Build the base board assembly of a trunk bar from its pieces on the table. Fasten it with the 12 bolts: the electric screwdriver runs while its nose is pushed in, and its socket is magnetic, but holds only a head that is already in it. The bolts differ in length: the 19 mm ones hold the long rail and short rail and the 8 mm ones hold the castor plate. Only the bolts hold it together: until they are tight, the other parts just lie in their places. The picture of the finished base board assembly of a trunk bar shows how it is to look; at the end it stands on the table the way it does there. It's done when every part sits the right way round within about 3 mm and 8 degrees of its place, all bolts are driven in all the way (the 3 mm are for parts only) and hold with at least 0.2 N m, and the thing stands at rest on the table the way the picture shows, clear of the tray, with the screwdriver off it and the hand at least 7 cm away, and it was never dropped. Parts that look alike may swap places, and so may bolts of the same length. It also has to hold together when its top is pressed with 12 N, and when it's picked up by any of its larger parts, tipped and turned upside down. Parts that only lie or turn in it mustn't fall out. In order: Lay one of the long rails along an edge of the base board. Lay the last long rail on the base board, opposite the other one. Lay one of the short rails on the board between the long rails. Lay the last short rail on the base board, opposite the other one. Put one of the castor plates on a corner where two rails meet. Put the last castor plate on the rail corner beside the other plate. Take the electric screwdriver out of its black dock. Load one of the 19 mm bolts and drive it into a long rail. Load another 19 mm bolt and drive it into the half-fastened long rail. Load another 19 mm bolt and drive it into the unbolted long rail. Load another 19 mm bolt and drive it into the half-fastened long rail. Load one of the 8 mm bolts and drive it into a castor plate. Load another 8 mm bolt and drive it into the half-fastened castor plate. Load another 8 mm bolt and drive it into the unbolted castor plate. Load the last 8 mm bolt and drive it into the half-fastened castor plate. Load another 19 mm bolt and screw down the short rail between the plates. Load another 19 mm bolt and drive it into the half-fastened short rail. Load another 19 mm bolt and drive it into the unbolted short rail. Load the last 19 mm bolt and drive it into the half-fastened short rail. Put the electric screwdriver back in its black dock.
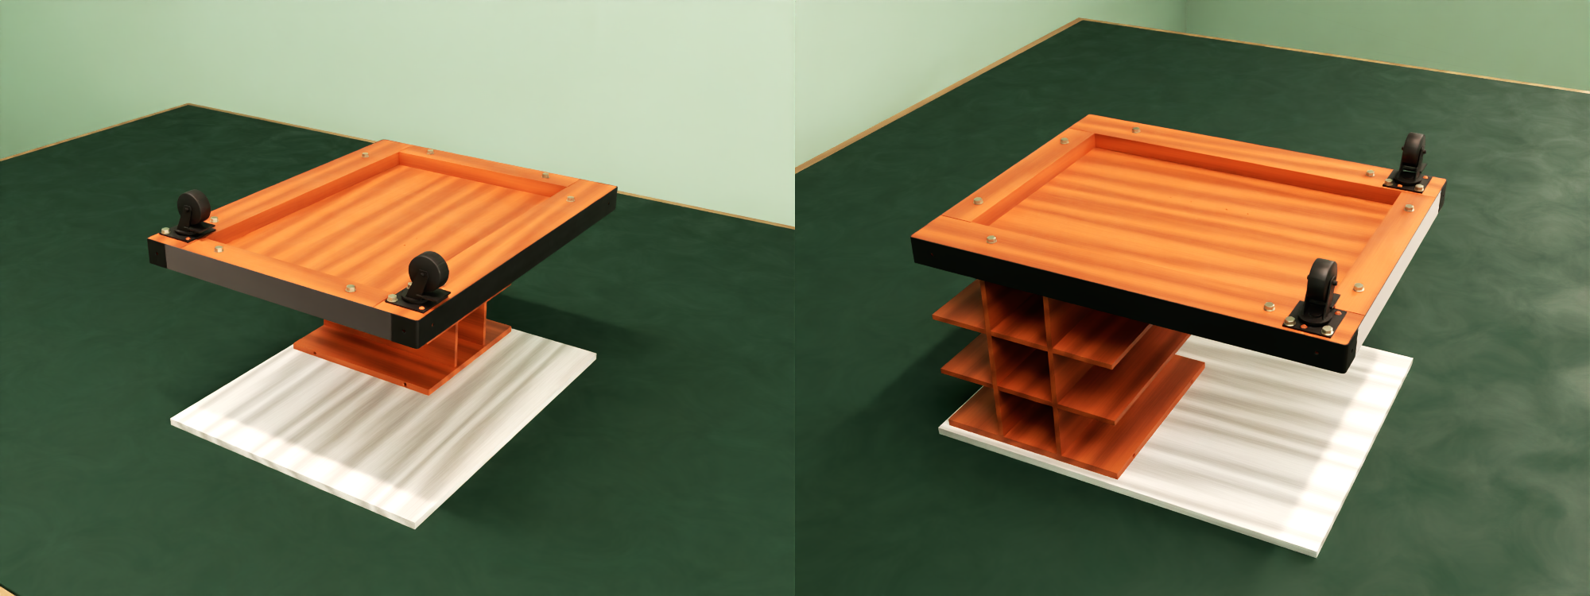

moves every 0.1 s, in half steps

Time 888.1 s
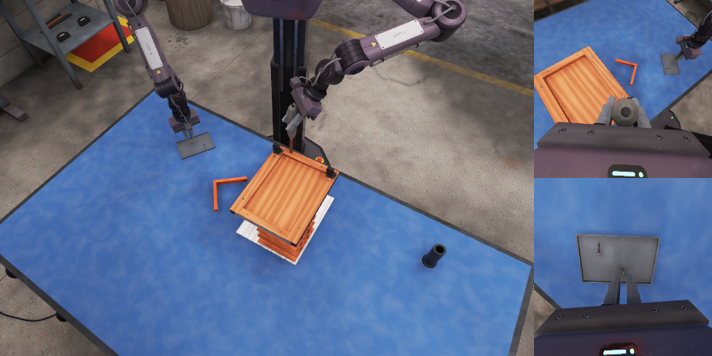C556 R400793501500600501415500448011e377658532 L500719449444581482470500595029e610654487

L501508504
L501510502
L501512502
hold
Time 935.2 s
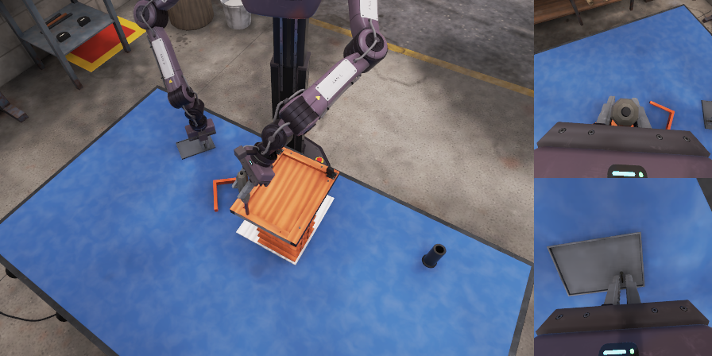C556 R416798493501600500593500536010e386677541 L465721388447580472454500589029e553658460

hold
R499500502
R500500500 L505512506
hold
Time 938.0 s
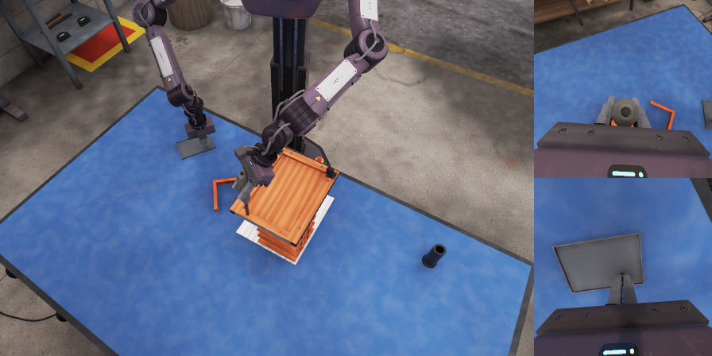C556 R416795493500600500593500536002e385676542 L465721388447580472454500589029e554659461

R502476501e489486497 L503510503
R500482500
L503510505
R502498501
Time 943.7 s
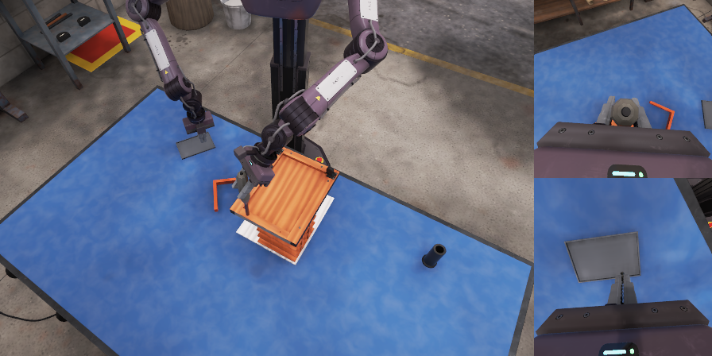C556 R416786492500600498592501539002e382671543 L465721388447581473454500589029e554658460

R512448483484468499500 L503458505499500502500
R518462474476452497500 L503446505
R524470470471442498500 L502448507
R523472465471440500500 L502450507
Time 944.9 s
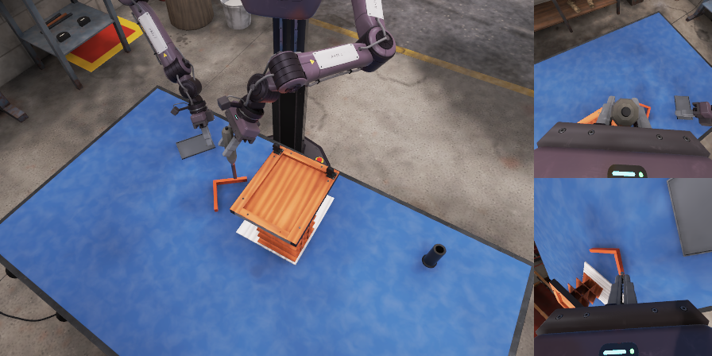C556 R429767470525581447493556582002e374660550 L455699411445580477462501593029e559657460

R525476466458452521500 L475500568502506501500e495508503
R524478468458454523500 L475504568500506500500
R524480468456456527500 L477510568500508500500
R522482467454460528500 L478514566500508500500
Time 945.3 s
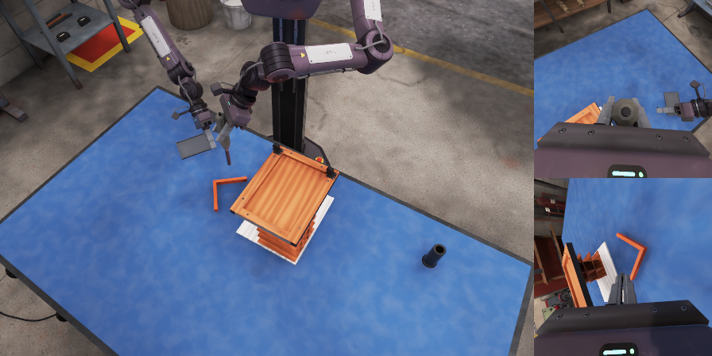C556 R434763462533566433457574552002e375662548 L449701425444580481467500595029e558659461

R524484470453462530500 L481514555500506500500
R522484469453464532500 L487514544502506501500
R522484467452466534500 L493516531
R522484467452468536500 L497520518
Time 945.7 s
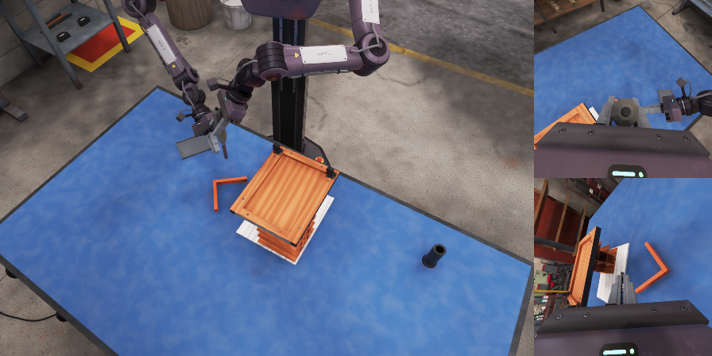C556 R439759454539549422430571509002e378667545 L446705433443581483470500596029e557663462

R522484467452472536500e524528470 L501522511
R522486469451476537500 L503522505
R522486469449480539500 L504516501
R523488471449482539500 L504510501
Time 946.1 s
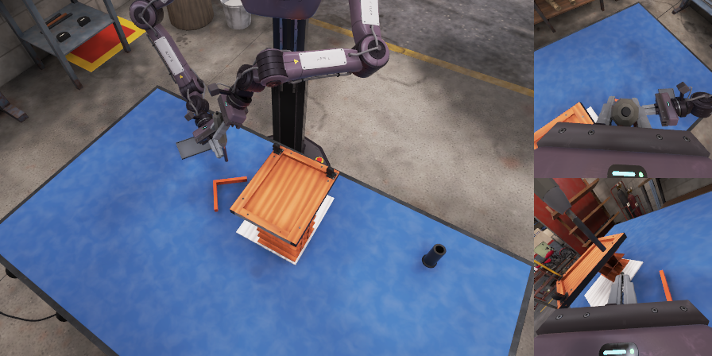C556 R443757447542529414415544473002e384674540 L445710434443580483470499596029e557665464

R523488473449484539500 L503504503
R521490473451486539500 L503502503
R521490471456488535500
R522492469465490525500
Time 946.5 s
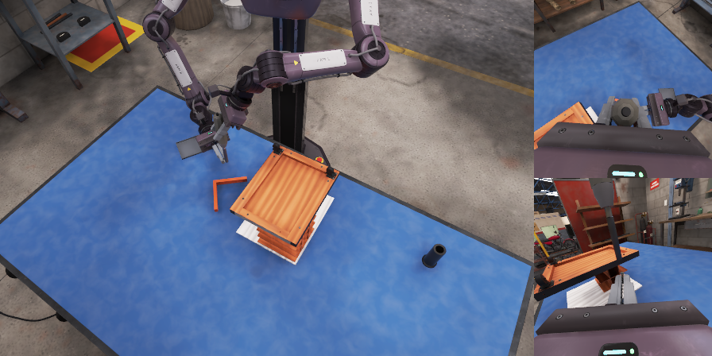C556 R447755440547510412412507454002e393682534 L446711434443581483470499596029e557665464

R521496471481496515500
R519498472494500507500
R512498481
R505500491
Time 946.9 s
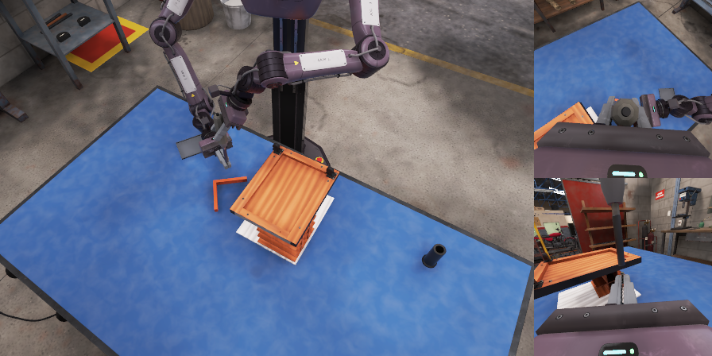C556 R450755435547507412412500453002e399685531 L446711434443581483470499596029e557665464

hold
R504498501
hold
hold
hold
R501498502
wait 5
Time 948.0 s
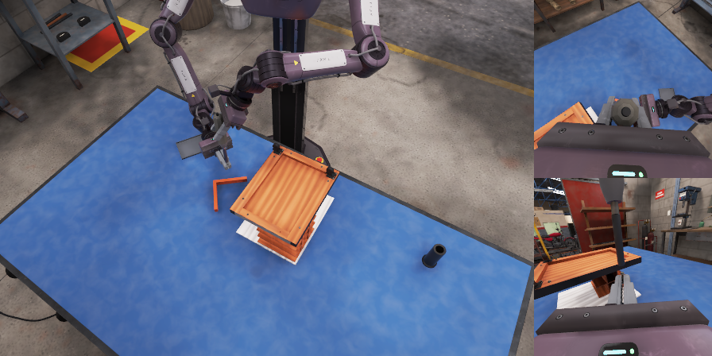C556 R450755434547507412412501453002e399685530 L446711434443581483470499596029e557665464

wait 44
L504500501
L504506501
L504512501
L503510503
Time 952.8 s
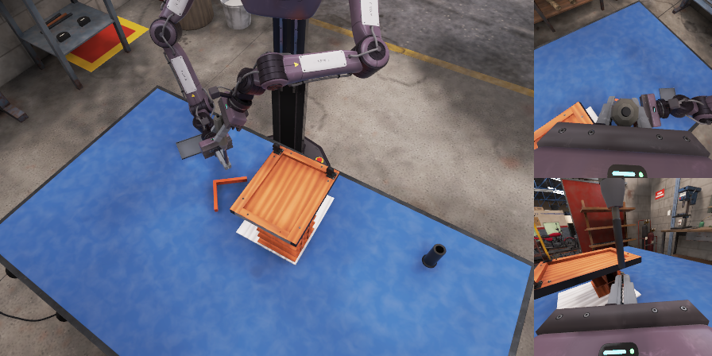C556 R450755434547507412412501453002e399686530 L446713433443580483470500596029e557666464

L503506503
L503502503
L503502503
hold
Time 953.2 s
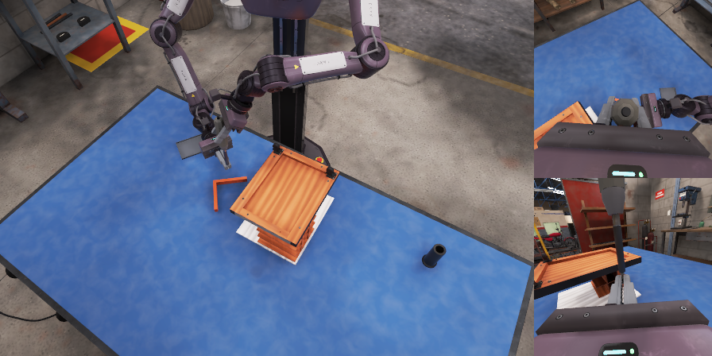C556 R450755434547507412412501453002e399686530 L446714434443581483470499596029e557667465

hold
L503498503
hold
L503500503
hold
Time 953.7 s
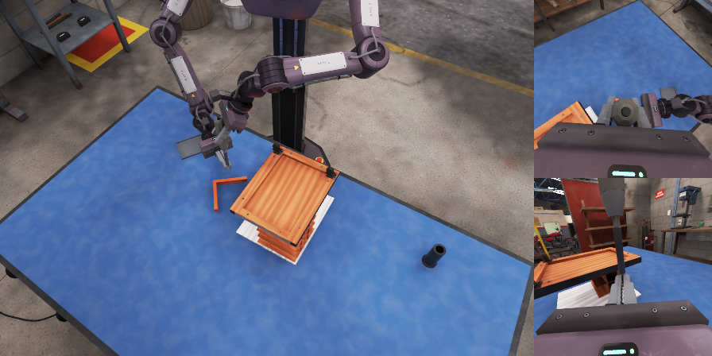C556 R450755434547508412412501453002e399686530 L446715434443581483470500595029e558667465

hold
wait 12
R502496501498500499500
hold
L503502503
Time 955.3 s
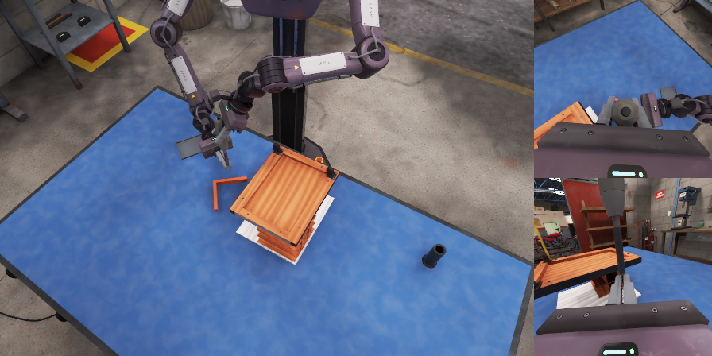C556 R450755434547507412412501453002e400686530 L446715434443580483470500596029e558667465

L503504503
L503508503
L503510503
L504510501
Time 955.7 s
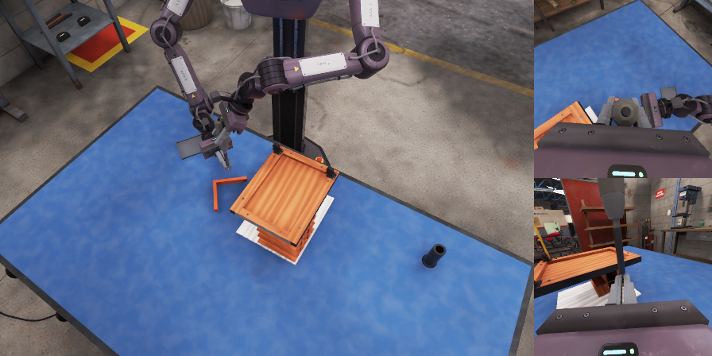C556 R450756434547508412412501453003e400686530 L446716434443580483470500596029e558667465

R504492501498500499507 L504508501
hold
L503506503
hold
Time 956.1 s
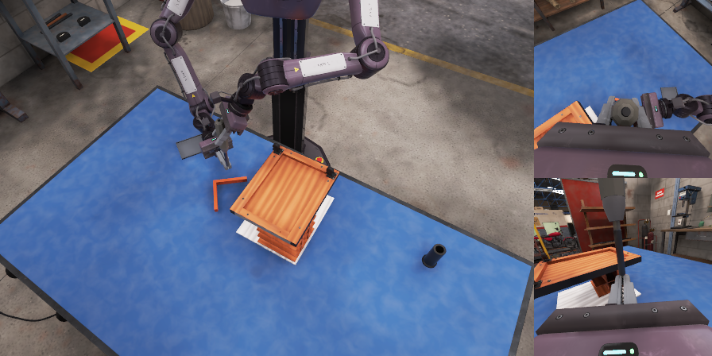C556 R451755434547508412412501453002e399686530 L446717434443580483470500596029e558668465

hold
hold
hold
hold
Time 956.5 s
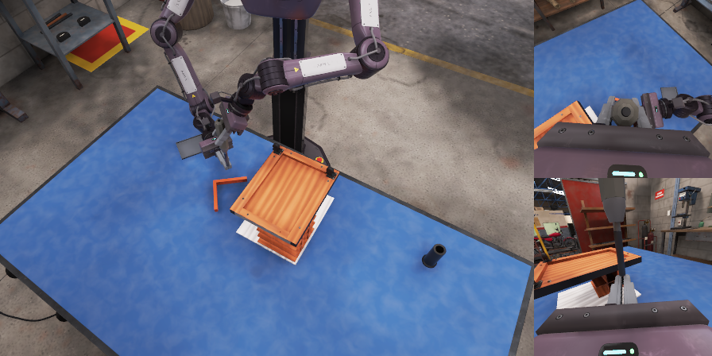C556 R451755434547507412412501453003e400686530 L446717433443581483470500595029e558668465

R501496502
L503502503
L503498503
R502494501 L503496503
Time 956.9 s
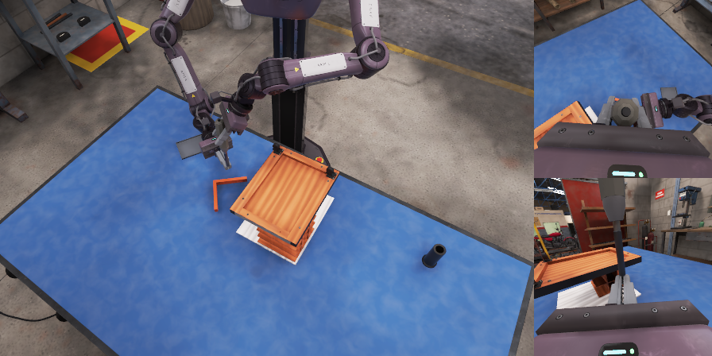C556 R451755434547507412412500453002e399686530 L446716433443580483470500595029e558668465

L501496502
hold
hold
L503498503
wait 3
L503498503500500500500
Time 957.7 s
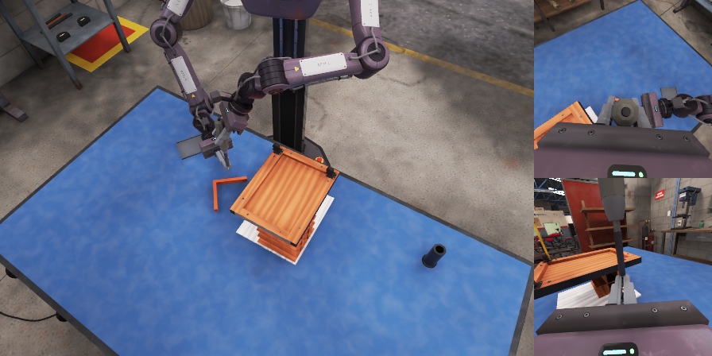C556 R450755434547507412412500453002e399686530 L446716433443580482470500595029e558667465

hold
hold
hold
hold
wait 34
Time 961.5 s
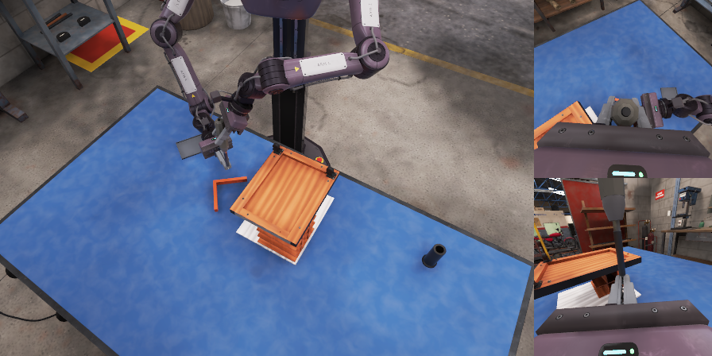C556 R450755434547507412412501453002e399686530 L446716433443580482470500595029e558668465

hold
hold
R501498502500500500514
R501498502500500500508
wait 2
R503496503500500500497
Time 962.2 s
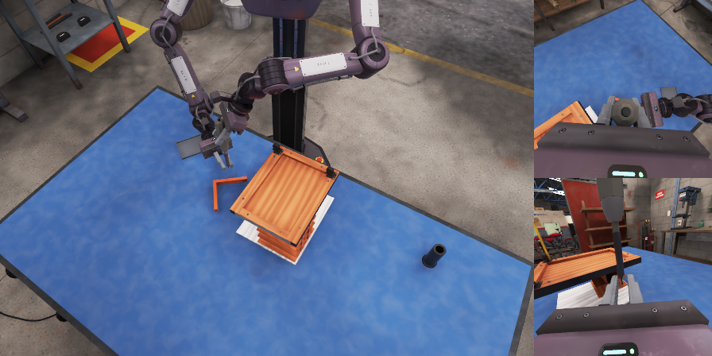C556 R450755434547507412412501453016e399686530 L446716433443581483470500596029e558668465

R502498507
R499498510
R497498516
R492496519
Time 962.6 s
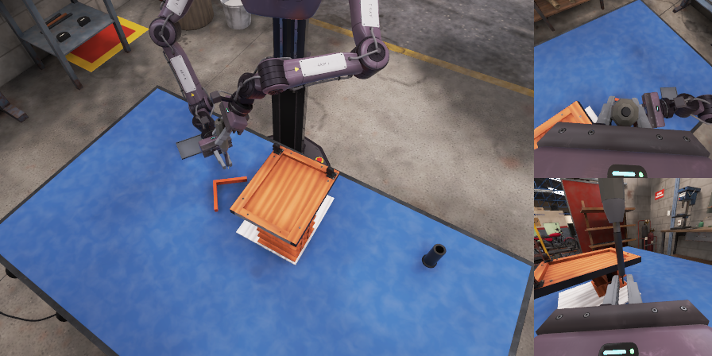C556 R450755436547507412412501453013e398685531 L446716433443580483470499596029e558668465

R492494520500498500497
R494494519
R499492510
R501492504 L504494501
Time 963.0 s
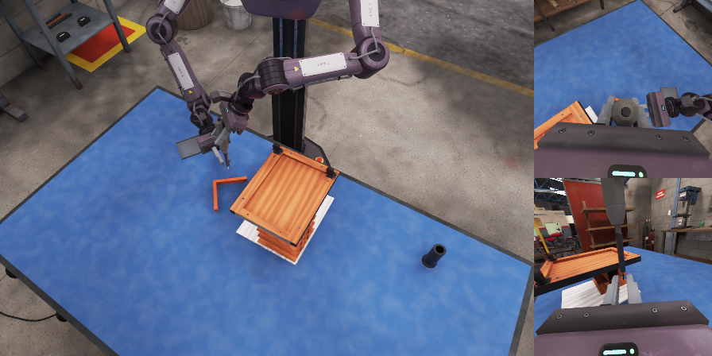C556 R448754439548507412412501452011e396684533 L446716434443580483470500596029e558668465

L504484499
L511474491498498501500
R504496501 L528468469498494501500
L545464447500492500500
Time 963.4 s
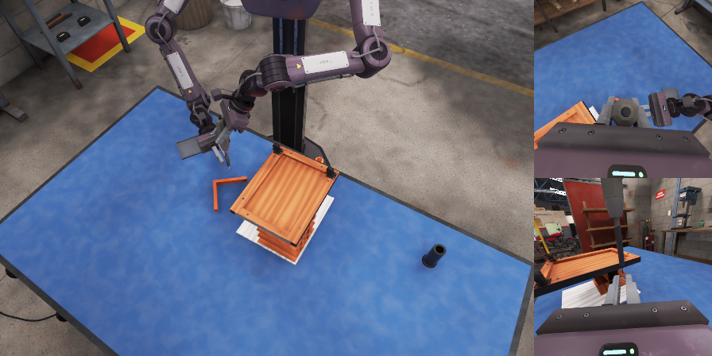C556 R448753439548507412412501452009e395683533 L448712430443580481468501595029e559666464

L557464429500490500500
L561464422500488500500e524470489
L563468423500486500500
R501498502 L561470422500486500500
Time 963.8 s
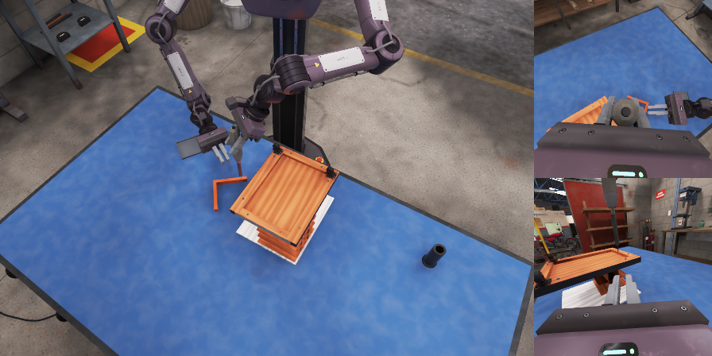C556 R448753439548507412412501452009e395683533 L461705413445580476460500592029e565660462

L561478422500486500500
L562482418498486499500
L562490418498486499500
L564494419500486500500
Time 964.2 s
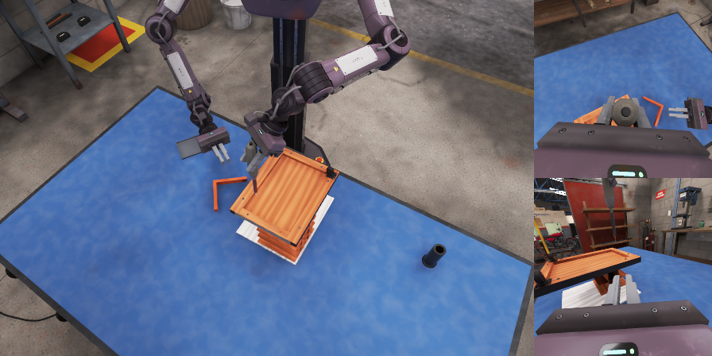C556 R448753439548507412412501452009e395683533 L474702395448580470451500587029e568656461

L565498422500486500500
L563500423498486499500
L557506429498486499500
L547512441500488500500
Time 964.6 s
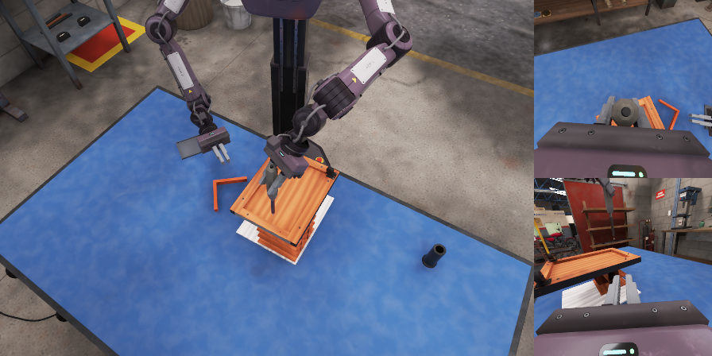C556 R448753439548507412412501452009e395683533 L487703377451580465442500582029e567652460

L530528463
L515540484
L505536497498498499500
L503524505
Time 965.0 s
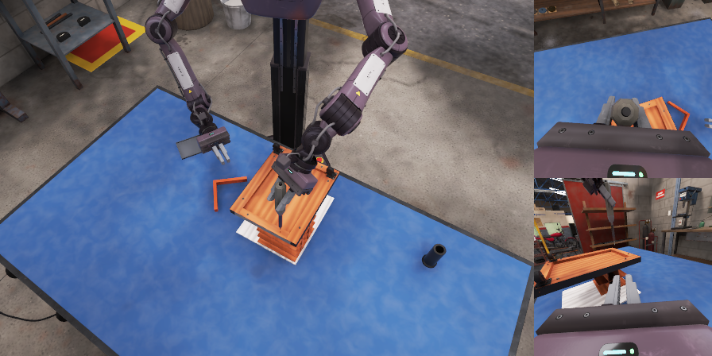C556 R448753439548507412412501452009e395683533 L491711371453580464439500580029e565654460

L500512506
L503504505
hold
hold
